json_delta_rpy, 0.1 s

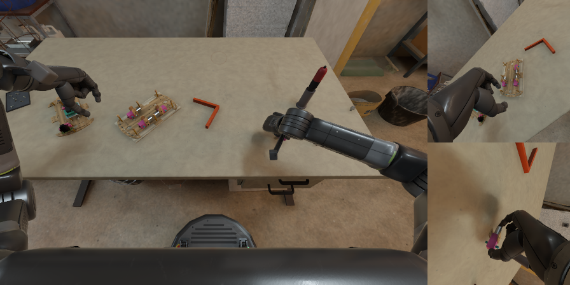R 472 -259 38, 21 -59 -78, 69 65 -31, 38, tips 15 11 124, 15 82 125, 7 44 63, -10 41 57, -21 41 51. L 412 330 257, 0 0 -100, -99 17 0, 23, tips 15 -21 124, 16 -74 126, 6 -44 74, -10 -41 66, -21 -39 60. Base. Head 0 55. Camera 91 0 586, 53 0 -85, 0 -100 0

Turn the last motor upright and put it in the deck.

{"right": {"position": {"x": 0.5, "y": -0.4, "z": 1.1}, "rotation": {"roll": 4.0, "pitch": 3.5, "yaw": -0.1}, "grip": 0.24}}
